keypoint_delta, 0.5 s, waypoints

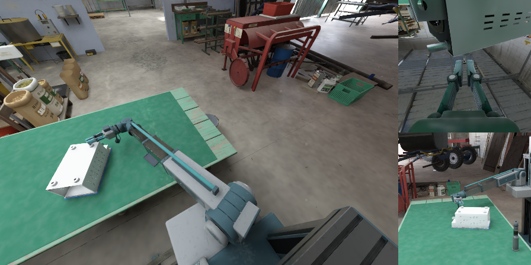R -648 632 473, -78 -3 -63, 63 0 -78, 6. Base. Head -28 50. Camera 806, 0 76 65, 100 0 0

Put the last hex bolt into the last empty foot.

R499512499504499496496499505 B500500500
